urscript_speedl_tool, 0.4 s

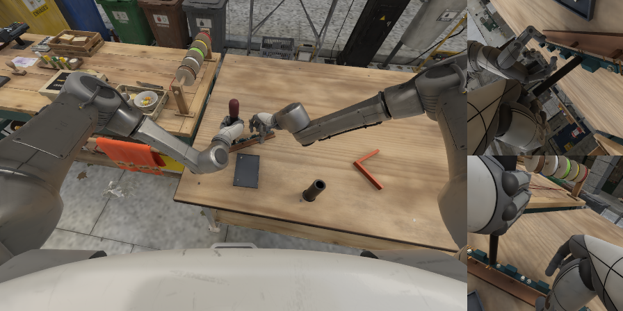R 89 642 495, -24 97 -10, -39 0 92, 21, tips 15 25 122, 17 77 123, 6 47 80, -11 43 72. L -32 544 519, -34 8 94, -94 -12 -33, 0, tips 23 -68 113, 22 -45 68, 6 -43 69, -11 -41 63. Base. Head 0 58. Camera 679, 0 85 53, 100 0 0

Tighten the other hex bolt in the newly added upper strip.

speedl(in_tool([0.000, 0.000, 0.000, 0.00, 0.00, 0.00]), a=5) # right
rq_move(204) # right
set_thumb([0.000, 0.000, 0.000]) # right
set_index([0.000, 0.000, 0.000]) # right
set_middle([0.000, 0.000, 0.000]) # right
set_ring([0.000, 0.000, 0.000]) # right
speedl(in_tool([0.003, -0.001, -0.001, 0.00, 0.00, 0.00]), a=5) # left
rq_move(255) # left
set_thumb([0.000, 0.000, 0.000]) # left
set_index([0.000, 0.000, 0.000]) # left
set_middle([0.000, 0.000, 0.000]) # left
set_ring([0.000, 0.000, 0.000]) # left
set_base([0.000, 0.000, 0.000])
set_head([0.00, 0.00])
